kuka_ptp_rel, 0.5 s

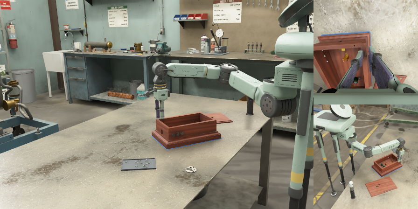R joints 37 102 -85 84 -79 96 -5, 797 54 876, 1 -1 -100, 80 -61 2, 14. Torso joints 581. Base. Camera -55 1309 1359, 55 -79 -27, -82 -57 -3

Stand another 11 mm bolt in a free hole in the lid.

PTP_REL {A1 7.69, A2 -3.95, A3 4.83, A4 7.08, A5 -0.30, A6 -7.71, A7 -4.46}
